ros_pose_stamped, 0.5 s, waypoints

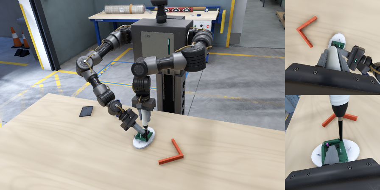R 508 48 49, 0 79 -61, 100 0 0, 0. L 543 91 182, 0 0 -100, 0 -100 0, 30. Base. Camera 1323 507 865, -75 -40 -52, -43 90 -7
right_pose: {position: {x: 0.5083, y: 0.0481, z: 0.0489}, orientation: {x: -0.634, y: -0.636, z: -0.310, w: 0.313}}
right_gripper: {position: 0.0000}
left_pose: {position: {x: 0.5432, y: 0.0910, z: 0.1823}, orientation: {x: -1.000, y: 0.000, z: -0.001, w: 0.000}}
left_gripper: {position: 0.0304}
base: {forward: 0.0000, left: 0.0000, turn_left: 0.000}

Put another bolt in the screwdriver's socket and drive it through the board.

right_pose: {position: {x: 0.5082, y: 0.0467, z: 0.0458}, orientation: {x: -0.635, y: -0.636, z: -0.308, w: 0.311}}
left_pose: {position: {x: 0.5423, y: 0.0899, z: 0.1842}, orientation: {x: -1.000, y: 0.002, z: -0.001, w: 0.001}}
left_gripper: {position: 0.0201}
